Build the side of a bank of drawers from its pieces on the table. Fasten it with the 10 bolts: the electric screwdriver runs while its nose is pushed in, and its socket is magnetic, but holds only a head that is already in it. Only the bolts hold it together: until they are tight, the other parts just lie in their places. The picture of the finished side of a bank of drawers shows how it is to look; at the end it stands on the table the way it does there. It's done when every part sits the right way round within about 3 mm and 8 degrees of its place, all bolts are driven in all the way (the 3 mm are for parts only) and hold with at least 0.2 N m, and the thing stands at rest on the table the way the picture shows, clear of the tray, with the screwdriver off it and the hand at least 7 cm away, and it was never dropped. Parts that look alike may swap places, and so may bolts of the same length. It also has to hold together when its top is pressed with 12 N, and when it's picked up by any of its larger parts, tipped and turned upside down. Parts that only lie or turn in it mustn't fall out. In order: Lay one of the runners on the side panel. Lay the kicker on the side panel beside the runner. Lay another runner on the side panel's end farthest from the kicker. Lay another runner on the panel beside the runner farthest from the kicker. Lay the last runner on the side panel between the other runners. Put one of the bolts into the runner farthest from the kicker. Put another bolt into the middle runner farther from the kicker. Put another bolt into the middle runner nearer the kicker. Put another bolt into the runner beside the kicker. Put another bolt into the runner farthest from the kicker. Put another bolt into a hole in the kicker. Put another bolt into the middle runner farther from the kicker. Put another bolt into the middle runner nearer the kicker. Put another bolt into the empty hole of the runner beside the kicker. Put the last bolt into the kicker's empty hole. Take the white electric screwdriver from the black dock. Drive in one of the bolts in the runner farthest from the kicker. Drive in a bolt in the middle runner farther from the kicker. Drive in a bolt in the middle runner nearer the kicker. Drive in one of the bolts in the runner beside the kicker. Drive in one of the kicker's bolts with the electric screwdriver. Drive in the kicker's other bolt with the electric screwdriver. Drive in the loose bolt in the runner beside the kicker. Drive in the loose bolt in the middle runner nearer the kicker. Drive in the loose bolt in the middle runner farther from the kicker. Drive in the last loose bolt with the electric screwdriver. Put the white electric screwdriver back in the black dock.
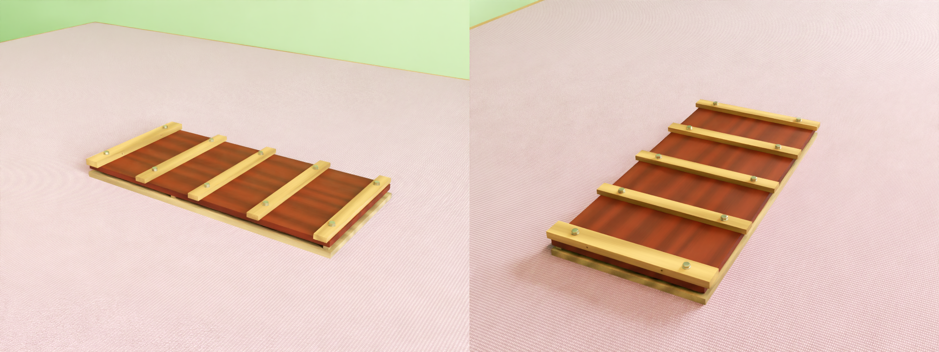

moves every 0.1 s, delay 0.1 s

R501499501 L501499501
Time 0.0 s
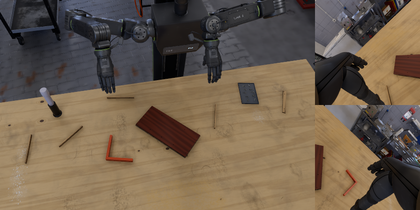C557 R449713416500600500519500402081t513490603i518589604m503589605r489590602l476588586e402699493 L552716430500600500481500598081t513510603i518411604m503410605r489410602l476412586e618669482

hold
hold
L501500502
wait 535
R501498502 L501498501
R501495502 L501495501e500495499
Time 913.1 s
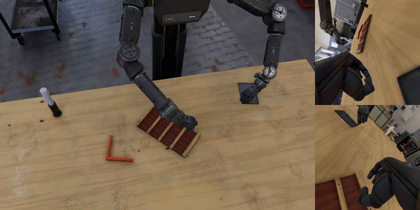C557 R534776395500600499600500501012t514522590i514556592m505536562r492534555l482533550e465705445 L617790439496589455594518529000t515467590i516456592m506463559r492465552l482467547e647712524

L490499488489506497500
L490498488490506497500
L490498487490507497500
L490498487490507496500
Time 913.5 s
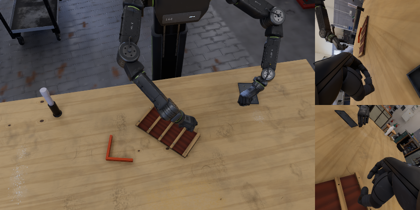C557 R534776395500600499600500501012t514522590i514556592m505536562r492534555l482533550e465705445 L613790434496583444597518519000t515467590i516456592m506463559r492465552l482467547e645716522

L490499488490507496500
L491499488490506496500
L491499488490506496500
L492499488490506496500
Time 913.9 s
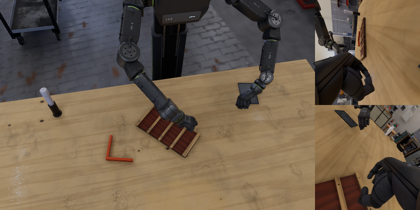C557 R534776395500600499600500501012t514522590i514556592m505536562r492534555l482533550e465705445 L610790429494576435599515508000t515467590i516456592m506463559r492465552l482467547e643719520

L491499489490507496500
L491499489490507497500
L490499488490507497500
L490498488490507497500
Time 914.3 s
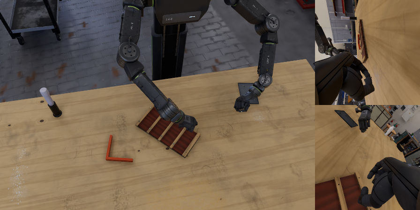C557 R534776395500600499600500501012t514522590i514556592m505536562r492534555l482533550e465705445 L607790424491568427599511498000t515467590i516456592m506463559r492465552l482467547e640723518

L489498487490506496500
L489498487490506496500
L490498488490506496500
L491498488490507496500
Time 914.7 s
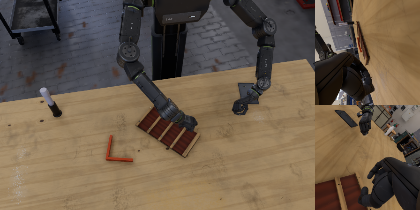C557 R534776395500600499600500501012t514522590i514556592m505536562r492534555l482533550e465705445 L604789419488559420599506489000t515467590i516456592m506463559r492465552l482467547e636727515

L491498488490507496500
L492499488490506496500
L492499489490506497500
L493499490492505497500
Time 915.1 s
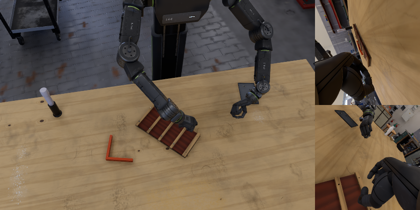C557 R534776395500600499600500501012t514522590i514556592m505536562r492534555l482533550e465705445 L601789414483549414598499480000t515467590i516456592m506463559r492465552l482467547e633730511

L493499492494504498500
L495499494496503498500
hold
hold
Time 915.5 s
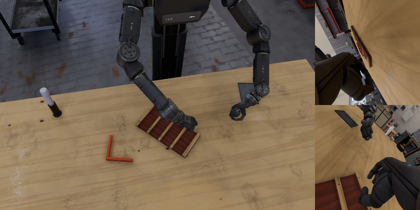C557 R534776395500600499600500501012t514522590i514556592m505536562r492534555l482533550e465705445 L599788411480543412597495475000t515467590i516456592m506463559r492465552l482467547e629731508

hold
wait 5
B503497492
B510492477
L498499499500500500500 B517486459
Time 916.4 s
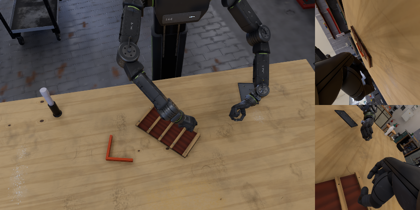C557 R533776395500600499600500500012t514522590i514556592m505536562r492534555l482533550e464705445 L598788411479543412597495474000t515467590i516456592m506463559r492465552l482467547e628732506

L496500497500500500500 B523481445
B526478437
B527477433
B526477435
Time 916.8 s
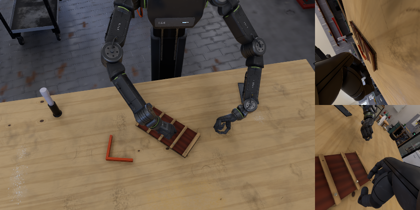C557 R504777384500600500599500485012t514522590i514556592m505536562r492534555l482533550e444705444 L570789390466543416592495460000t515467590i516456592m506463559r492465552l482467547e615732481

L501497504 B524480442
B519485455
B512490471
B505496488
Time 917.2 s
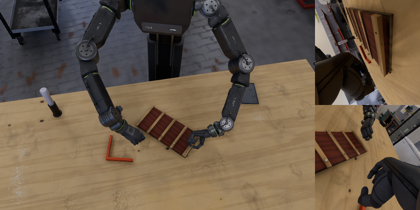C557 R469776379500600499595499469012t514522590i514556592m505536562r492534555l482533550e421705448 L536788373452543423584495445000t515467590i516456592m506463559r492465552l482467547e597732455

hold
hold
hold
hold
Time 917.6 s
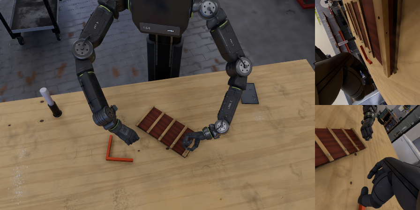C557 R466776379500600499594500467012t514522590i514556592m505536562r492534555l482533550e418705449 L533788372451542424582495444000t515467590i516456592m506463559r492465552l482467547e594732452

hold
hold
hold
hold
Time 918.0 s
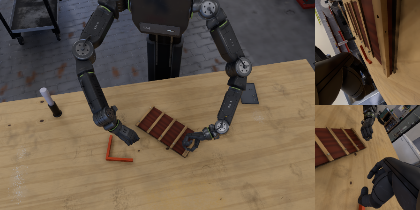C557 R466776379500600499594500467012t514522590i514556592m505536562r492534555l482533550e418705448 L532788371451543424582495444000t515467590i516456592m506463559r492465552l482467547e594732452

hold
hold
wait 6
L500500502
L500502502
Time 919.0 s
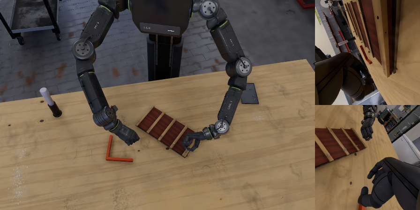C557 R466776379500600499594500467012t514522590i514556592m505536562r492534555l482533550e418705448 L532788371451543424582495444000t515467590i516456592m506463559r492465552l482467547e594732452

L500505502
L501509502
L501511502
L500513502
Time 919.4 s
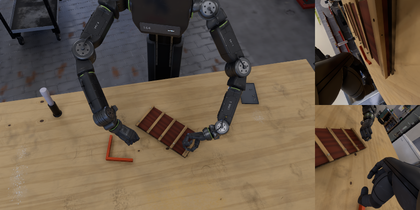C557 R466776379500600499594500467012t514522590i514556592m505536562r492534555l482533550e418705448 L533790372450543424582495443000t515467590i516456592m506463559r492465552l482467547e593733452

L499511502
L499509501
L499505501
L499502501
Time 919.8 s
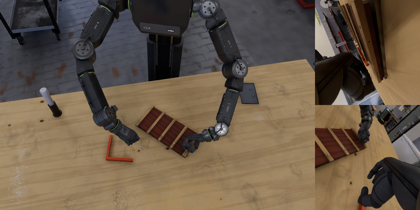C557 R466776379500600499594500467012t514522590i514556592m505536562r492534555l482533550e418705448 L533795372450543424582495444000t515467590i516456592m506463559r492465552l482467547e590735452

hold
hold
hold
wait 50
Li500502499
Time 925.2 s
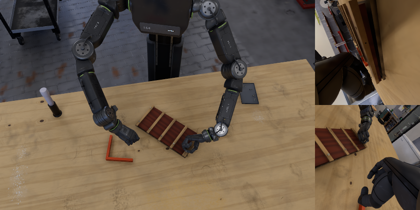C557 R466776379500600499594500467012t514522590i514556592m505536562r492534555l482533550e418705448 L533796372451543424582495444000t515467590i516456592m506463559r492465552l482467547e589735451

B499500500
hold
hold
hold
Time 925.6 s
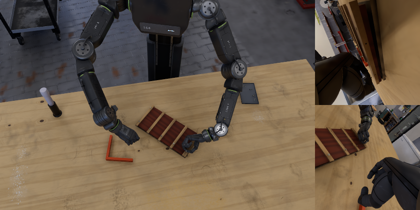C557 R466776379500600499594500467012t514522590i514556592m505536562r492534555l482533550e418705449 L533795372451543424582495444000t515467590i516457592m506463559r492465552l482467547e589735452

hold
hold
hold
hold
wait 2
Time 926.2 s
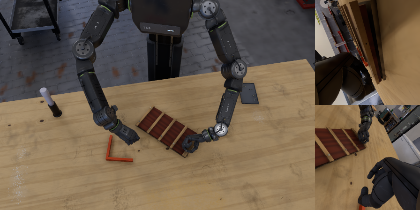C557 R466776379500600499594500467012t514522590i514556592m505536562r492534555l482533550e419705449 L533796372451543424582495444000t515467590i516457592m506463559r492465552l482467547e589735452

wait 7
R500501501 L500501501
R500503502 L500503501
Le498504499
hold
R499499501
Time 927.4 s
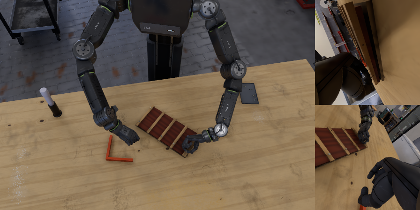C557 R466777379500600499594500467012t514522590i514556592m505536562r492534555l482533550e419706449 L533797372451543424582495444000t515467590i516457592m506463559r492465552l482467547e588735452

Li500501499
hold
hold
hold
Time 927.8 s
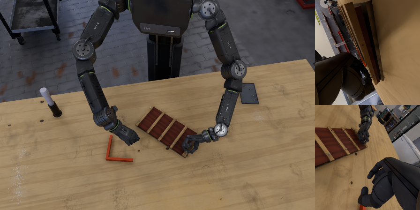C557 R466777379500600499594500467012t514522590i514556592m505536562r492534555l482533550e418706449 L533797372451543424582495444000t515467590i516457591m506463559r492465552l482467547e589736452

hold
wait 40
Li500501500
hold
hold
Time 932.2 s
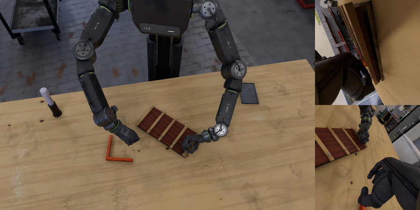C557 R466777379500600499594500467012t514522590i514556592m505536562r492534555l482533550e418706449 L533797372451543424582495444000t515467590i516457592m506463559r492465552l482467547e589736452

hold
hold
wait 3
B500499500
hold
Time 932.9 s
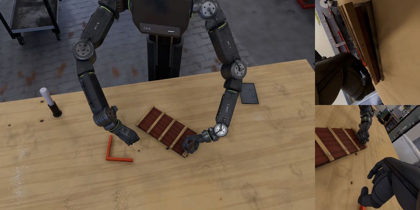C557 R466777379500600499594500467012t514522590i514556592m505536562r492534555l482533550e418706449 L533797372451543424582495444000t515467590i516457592m506463559r492465552l482467547e589736452

hold
hold
hold
hold
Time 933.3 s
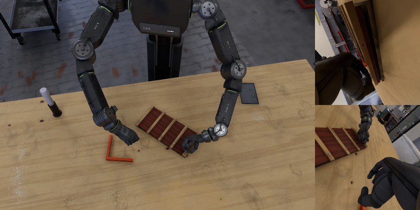C557 R465777379500600499594500467012t514522590i514556592m505536562r492534555l482533550e418706449 L532797372451543424582495444000t515467590i516457592m506463559r492465552l482467547e589736452

hold
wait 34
Li500502499
hold
hold
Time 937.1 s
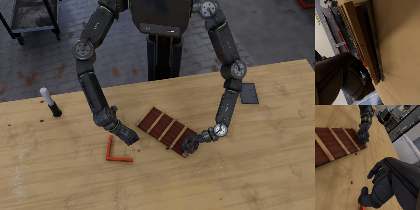C557 R465777379500600499594500467012t514522590i514556592m505536562r492534555l482533550e418706449 L533797372451543424582495444000t515467590i516457592m506463559r492465552l482467547e589736452

hold
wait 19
B500499501
hold
hold
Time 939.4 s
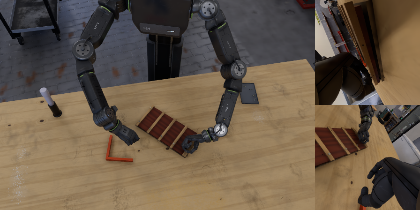C557 R466777379500600499594500467012t514522590i514556592m505536562r492534555l482533550e418706449 L533797372451543424582495444000t515468590i516457592m506463559r492465552l482467547e589736452

hold
hold
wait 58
B500499501
hold
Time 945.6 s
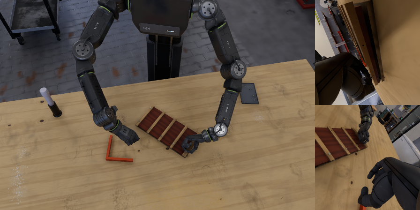C557 R465777379500600499594500467012t514522590i514556592m505536562r492534555l482533550e418706449 L533797372451543424583495444000t515468590i516457592m506463559r492465552l482467547e589736452

hold
hold
hold
hold
hold
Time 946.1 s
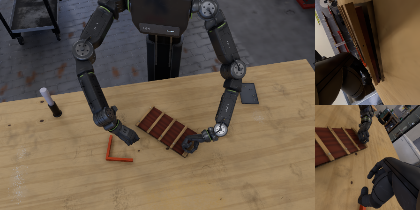C557 R465777379500600499594500467012t514522590i514556592m505536562r492534555l482533550e418706449 L533797372451543424583495444000t515468590i516457592m506463559r492465552l482467547e588736452

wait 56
B501498502
hold
hold
hold
hold
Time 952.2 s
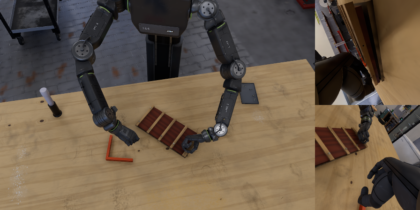C557 R465777379500600499595500468012t514522590i514556592m505536562r492534555l482533550e418706448 L532797372451543424583495444000t515468590i516457592m506463559r492465552l482467547e588736452

hold
hold
hold
hold
hold
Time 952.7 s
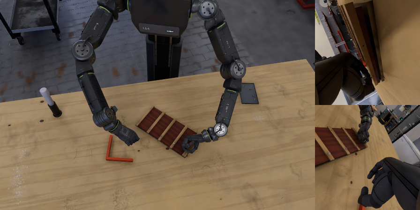C557 R465777379500600499595500468012t514522590i514556592m505536562r492534555l482533550e418706448 L533797372451543424583495444000t515468590i516457592m506463559r492465552l482467547e588736452

hold
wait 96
Li500501500
Lt500499500i500501500
Lt500501500i500499500
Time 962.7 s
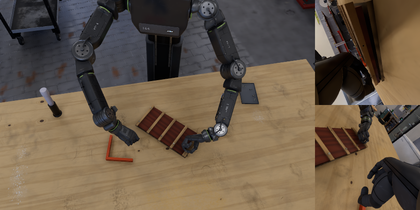C557 R465777379500600499595500468012t514522590i514556592m505536562r492534555l482533550e418706448 L533797372451543424583495444000t515468590i516457592m506463559r492465552l482467547e588736452

Lt500502500i500498500
Lt500503500i500497500
Lt500506500i499492500m500500501r500500501l500500501
Lt500504500m500500502r500501502l500500502
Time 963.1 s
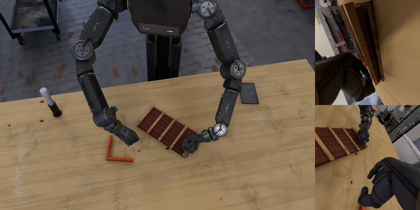C557 R465777379500600499595500468012t514522590i514557592m505536562r492534555l482533550e418706448 L533797372451543424583495444000t515470590i516454592m506463559r492465552l482467547e588736452

Lt500502500m500500503r500501502
Lr500501502l500500502
Lr500500501
hold
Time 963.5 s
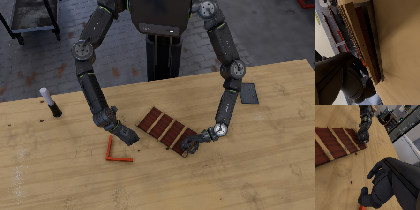C557 R465777379500600499595500468012t514522590i514556592m505536562r492534555l482533550e418706448 L533797372451543424583495444005t515473590i515448592m506463562r492466555l482467550e588736452

hold
hold
hold
hold
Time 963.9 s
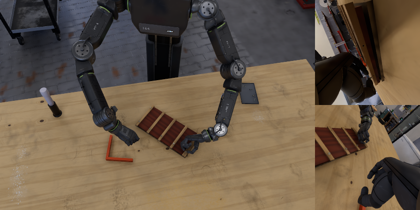C557 R465777379500600499595500468012t514522590i514556592m505536562r492534555l482533550e418706448 L533797372451543424583495444005t515473590i515448592m506463562r492466555l482467550e588736452

hold
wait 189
L499497501
L499493502
L496488504500500499500
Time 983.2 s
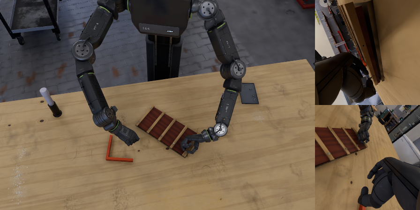C557 R465777379500600499595500468012t514522590i514556592m505536562r492534555l482533550e418706448 L532796372451543424583495444005t515473590i515448592m506463562r492466555l482467550e588736452

L491483508502499498500
L484479513503499496500
L476477522506498494500
L472477530509498491500
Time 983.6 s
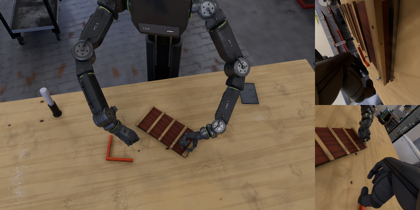C557 R465777379500600499595500468012t514522590i514556592m505536562r492534555l482533550e418706448 L530791374453545424583494445005t515473590i515448592m506463562r492466555l482467550e594733454

L470482539512498489500
L474487545514499487500
L479492547516500486500
L485495546517501486500
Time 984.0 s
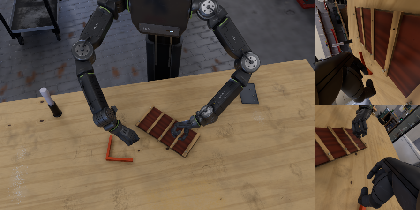C557 R465777379500600499595500468012t514522590i514556592m505536562r492534555l482533550e418706448 L520785387462560430584490446005t515473590i515448592m506463562r492466555l482467550e601721450

L489499544518503485500
L492502542518505485500
L494504539518506485500
L495505537517507485500
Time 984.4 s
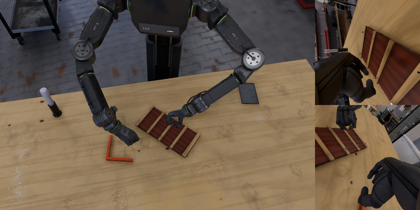C557 R465777379500600499595500468012t514522590i514556592m505536562r492534555l482533550e418706448 L516785403472579445580488442005t515473590i515448592m506463562r492466555l482467550e600706440

L497505537517508485500
L498505537517509485500
L499505535516510485500
L499506533516511485500
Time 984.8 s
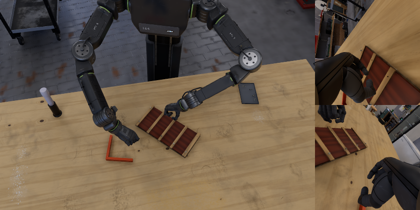C557 R465777379500600499595500468012t514522590i514556592m505536562r492534555l482533550e418706448 L515788417483592465573487432005t515473590i515448592m506463562r492466555l482467550e595702435

L499507531516511486500
L499507530515512486500e472503486
L498507530515512486500
L498506529514512486500
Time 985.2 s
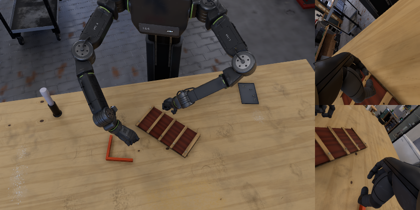C557 R465777379500600499595500468012t514522590i514556592m505536562r492534555l482533550e418706448 L515790428496599484561490421005t515473590i515448592m506463562r492466555l482467550e587703431

L498506528513513486500
L498506526513513486500
L499506524512512487500
L499505521510511488500
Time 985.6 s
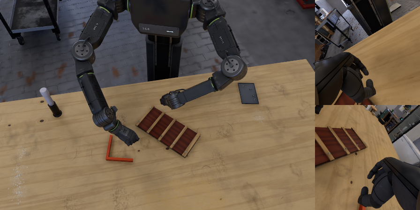C557 R465777379500600499595500467012t514522590i514556592m505536562r492534555l482533550e418706448 L515793439512599500546494411005t515473590i515448592m506463562r492466555l482467550e576705427

L500504517508509491500
L500502512505506493500
L500501507503503496500
hold
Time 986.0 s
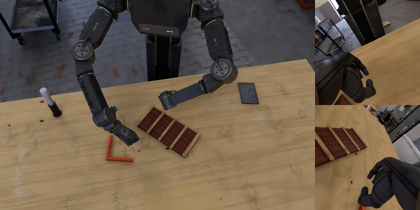C557 R465777379500600499595500468012t514522590i514556592m505536562r492534555l482533550e418706448 L515795445525596509535500406005t515473590i515448592m506463562r492466555l482467550e568708426

hold
hold
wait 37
B499505503
B496516509
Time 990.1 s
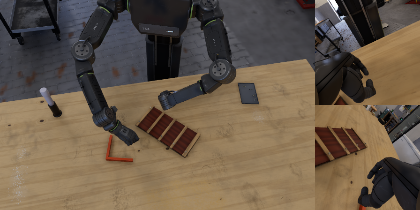C557 R465777379500600499595500468012t514522590i514556592m505536562r492534555l482533550e418706448 L515795446527596510534500406005t515473590i515448592m506463562r492466555l482467550e566708426

B491530516
B488542522
B485552528
B483557531
